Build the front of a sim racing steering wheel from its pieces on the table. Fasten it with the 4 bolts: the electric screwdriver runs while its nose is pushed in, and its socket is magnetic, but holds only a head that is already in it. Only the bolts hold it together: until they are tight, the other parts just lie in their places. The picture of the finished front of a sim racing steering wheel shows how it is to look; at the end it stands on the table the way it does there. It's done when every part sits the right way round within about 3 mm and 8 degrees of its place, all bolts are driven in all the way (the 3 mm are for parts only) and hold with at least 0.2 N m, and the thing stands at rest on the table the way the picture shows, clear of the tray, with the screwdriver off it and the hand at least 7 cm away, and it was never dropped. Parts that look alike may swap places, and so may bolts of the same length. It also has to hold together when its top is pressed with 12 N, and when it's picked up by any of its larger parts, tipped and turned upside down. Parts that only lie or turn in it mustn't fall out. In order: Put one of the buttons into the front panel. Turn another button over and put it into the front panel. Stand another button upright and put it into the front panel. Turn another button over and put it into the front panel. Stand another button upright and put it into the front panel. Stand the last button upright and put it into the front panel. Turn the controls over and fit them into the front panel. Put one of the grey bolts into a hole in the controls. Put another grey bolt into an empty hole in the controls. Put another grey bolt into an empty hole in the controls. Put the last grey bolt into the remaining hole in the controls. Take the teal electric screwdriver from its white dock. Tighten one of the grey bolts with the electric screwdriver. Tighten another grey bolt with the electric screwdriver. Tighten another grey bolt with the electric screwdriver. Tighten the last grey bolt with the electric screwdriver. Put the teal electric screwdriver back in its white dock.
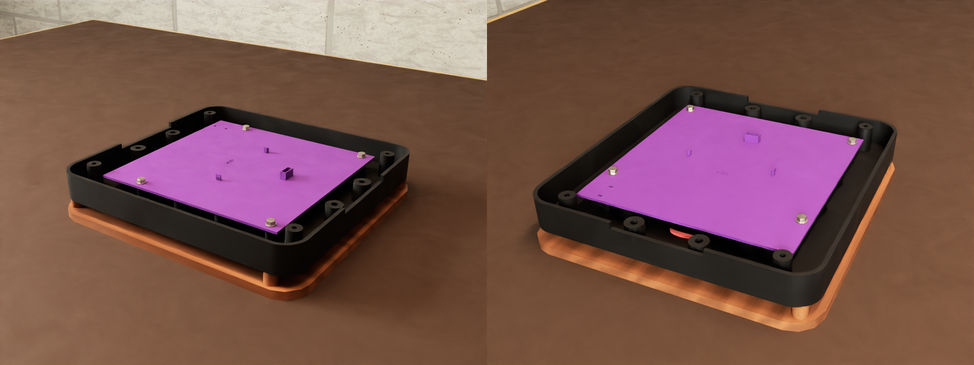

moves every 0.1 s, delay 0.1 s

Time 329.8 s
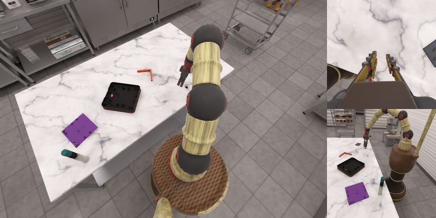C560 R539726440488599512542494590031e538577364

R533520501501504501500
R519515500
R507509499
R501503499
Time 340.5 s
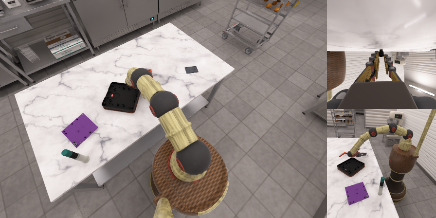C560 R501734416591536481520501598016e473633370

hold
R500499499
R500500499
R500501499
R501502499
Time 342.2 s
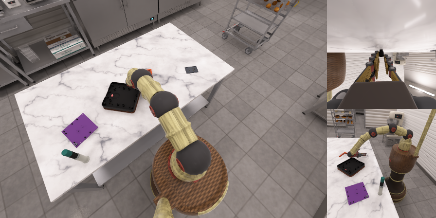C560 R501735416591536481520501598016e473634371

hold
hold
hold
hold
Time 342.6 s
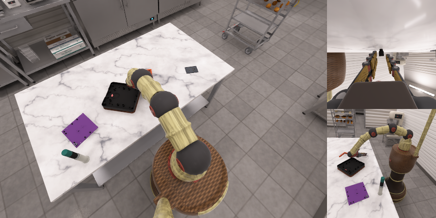C560 R502735416591536481520501598030e473634371

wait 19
R501499499501500502500
R501498498501500504500
R502498499502500509500
R502498499504500514500
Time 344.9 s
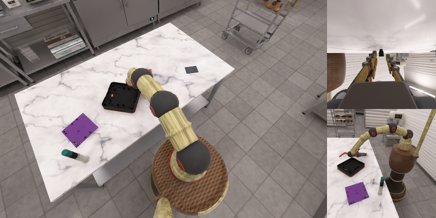C560 R502736416591538481520501598030e474632370

R503497499505500518500
R502497498505500519500
R502497499505500520500
R501498499505500520500
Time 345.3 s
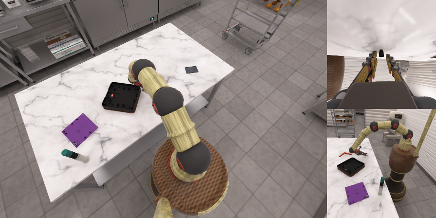C560 R503736415580558485519500598030e478616370

R502498499505500521500
R501498498505500521500
R502498499505501520500
R502498499505501520500
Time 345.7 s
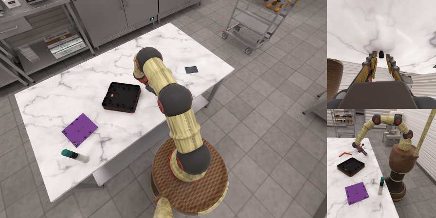C560 R503737415561579490519498598030e487599367

R502498499505500520500
R501496499505500521500
R501497498505500520500
R502497499505500520500
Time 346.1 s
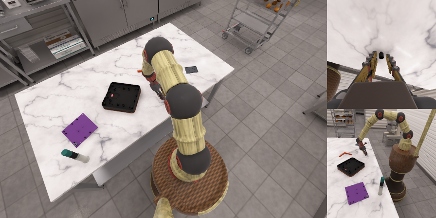C560 R503738415540591495520496598030e497586364

R502498498504500520500
R502498499504500519480
R501498499504500515500
R501498499503500510500
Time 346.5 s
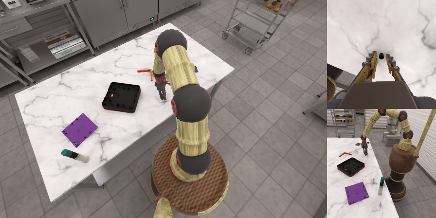C560 R502738416511599502521495598030e507579362

R500498499501500505500
R500499498500500502500
hold
hold
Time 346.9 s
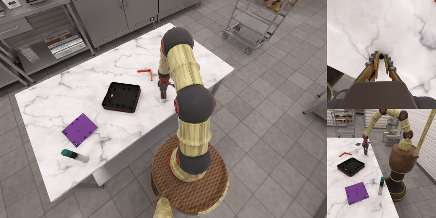C560 R502738416502600505522495597016e511577361

hold
R500498499500500500493
hold
hold
hold
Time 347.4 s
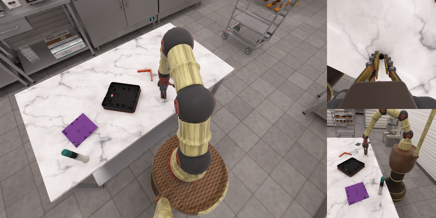C560 R502738416501600505522495597015e511577361

hold
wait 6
R500497498
R500495499
R499492499
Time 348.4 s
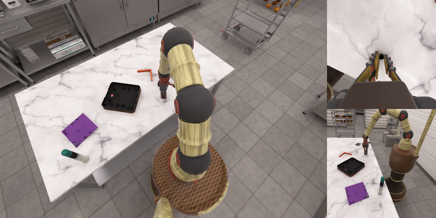C560 R502738415501600505522495597015e511577361

R499488499
R496483498500499500500
R489477497500496500500
R479473496500492500500
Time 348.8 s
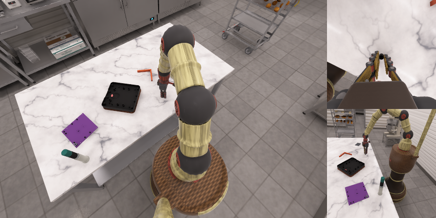C560 R502735415501600505521495598015e511575359

R467471495500487500500
R457473493500484500500
R451476492500482500500
R448481491499482500500
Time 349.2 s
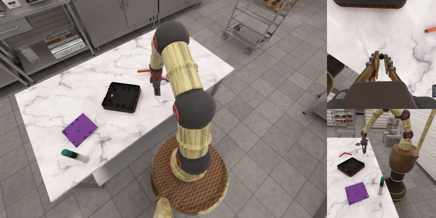C560 R487723414501600506503494600015e505568354

R447483490499482501500
R447485489499482501500
R449488490500482501500
R449490493500482501500
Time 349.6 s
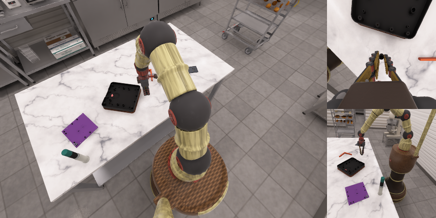C560 R469718411500600505480495598015e496565349

R447493494500482501500
R446496493500482501500
R446498492500482501500
R446498492500482501500
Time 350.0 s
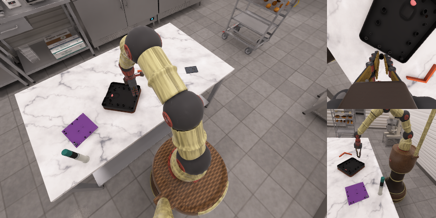C560 R445715409499600505454495588015e485567346

R445499493500482501500
R445502493500482501500
R445503493500482501500
R446505493500482501500
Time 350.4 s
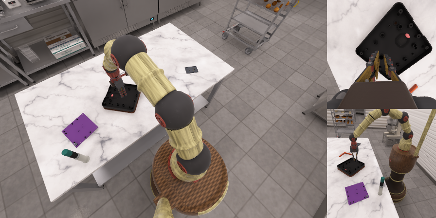C560 R425715407498600504435496576015e474573345

R447509493500482501500
R451515492500482501500
R458521492500484501500
R467522493500487502500
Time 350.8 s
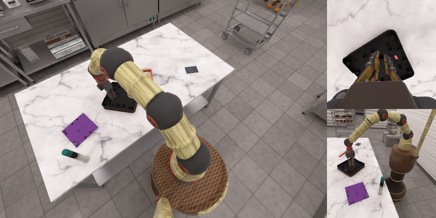C560 R403720404497600503418496557015e462583344

R481522495500492502500
R491519497501496502500
R499513499
R501506500
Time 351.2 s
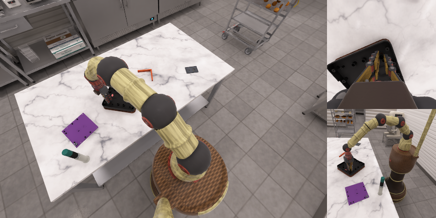C560 R394729402496600502411495546015e456593344

R502501500500500500500
hold
R501499500
hold
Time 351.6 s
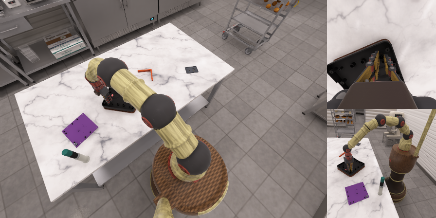C560 R393731402496600503411495546015e455594345

hold
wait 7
R502499500
R503500501
R503501501
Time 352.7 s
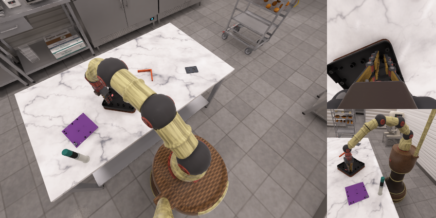C560 R393731402496600503411495546015e455594345

R502501500
R501501500
R501501500
R501501500
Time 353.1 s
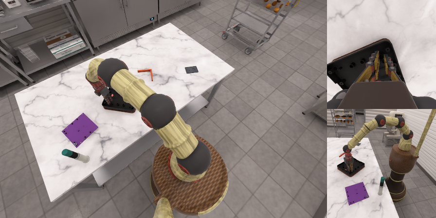C560 R393733402496600503411495546015e455595345

R501501500
R501501500
R501501499
R501502498
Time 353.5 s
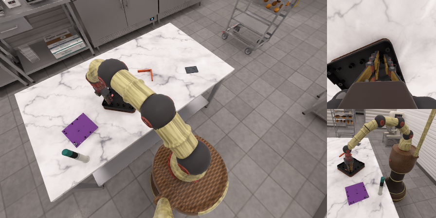C560 R393734403496600503411495546015e454596345

hold
R502499498
R502499499
R502499500
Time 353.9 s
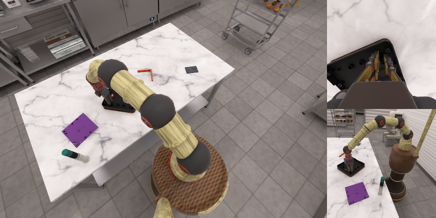C560 R393735402496600503411495546015e454597345

R502501500
R501501500
R501501500
R500502500
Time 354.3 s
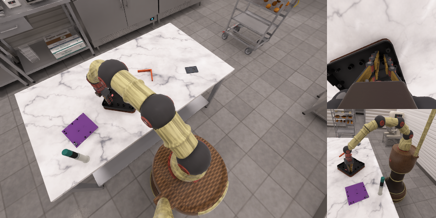C560 R393735403496600503411495546015e454597346

R500501499
R501501499
hold
hold
hold
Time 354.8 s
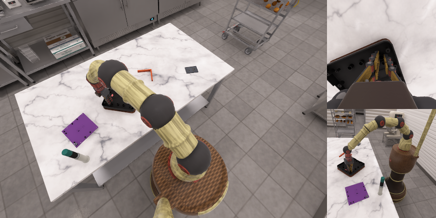C560 R393735403496600503411495546015e454597346

hold
hold
hold
R501501499500500500515
R501501499500500500507
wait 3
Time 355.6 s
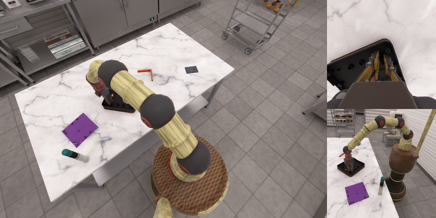C560 R393736402496600503411496546018e454598346

R502497500500500501500
hold
hold
R501498500
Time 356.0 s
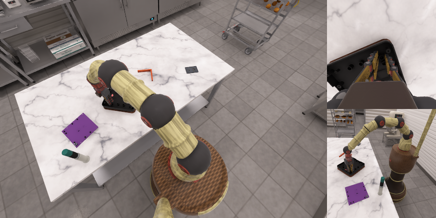C560 R394736402496600502411495546022e454597346

hold
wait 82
R501498500500500500506
R501496500
R501493500
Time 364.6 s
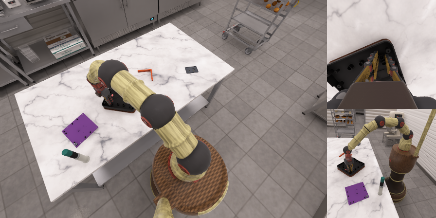C560 R393736402496600502411495546022e454598346

R501486499
R501481499500501500500
R499477496500505500500
R496476492500509500500
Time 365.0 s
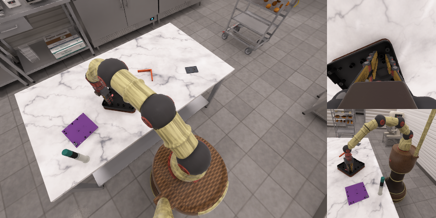C560 R393733402496600503411495546027e455595345

R492476487500513500500
R489478483500517500500
R485481479501520500500
R482484477501521499500
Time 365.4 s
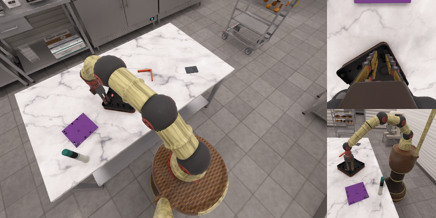C560 R390723398496600504421495560028e455589341

R480487475500520499500
R480489475500520500500
R481491474500520500500
R480491474501521500500
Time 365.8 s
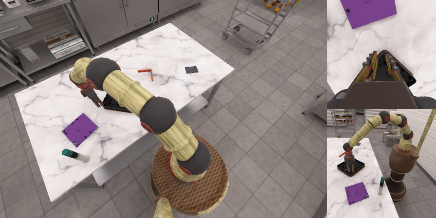C560 R383718388498600505441495581028e451586335

R479493473501521500500
R479496473501521500500
R480498474500520500500
R480498474500520501500
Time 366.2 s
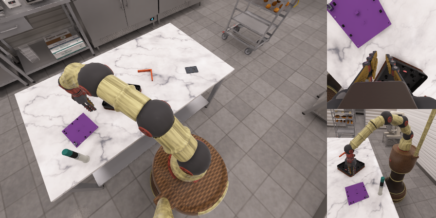C560 R375716378500600507463494593028e447586329

R480498475501520501500
R480499474501521500500
R480500474501521500500
R480500475501521501500
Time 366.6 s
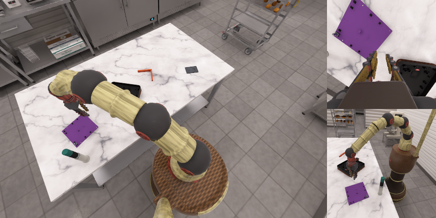C560 R367716368502600508491492599028e442588323

R481502475501520501500
R481505474501520501500
R481508473501520501500
R482510473501521501500
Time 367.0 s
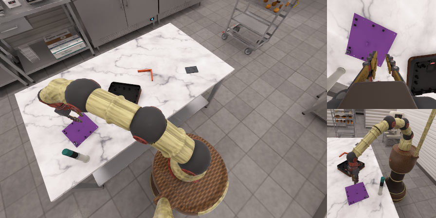C560 R357718356505600508523491597028e437592318

R484514476501520501500
R485518479501520501500
R489521485501517501500
R492521489501513501500
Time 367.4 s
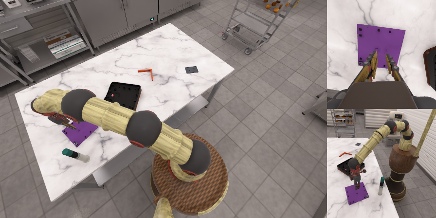C560 R350724346507599509550489586028e432600313

R496516495500507501500
R500509498500503501500
R502503500500501501500
hold
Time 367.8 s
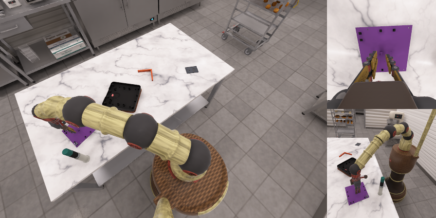C560 R347732343507599508560489579028e430606312

hold
hold
hold
hold
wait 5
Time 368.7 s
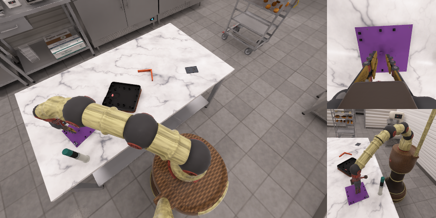C560 R347732343507599508561489579028e430606312

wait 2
R501498500
R501499500
R501502500
R501505501
R501508502
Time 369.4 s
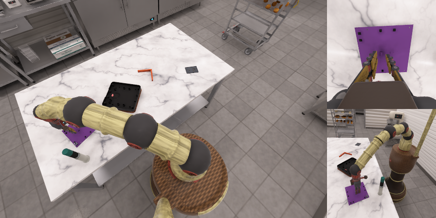C560 R347733343507599508561489579028e429607312

R500509502
R501509501
R501508500
R501505500500500501472
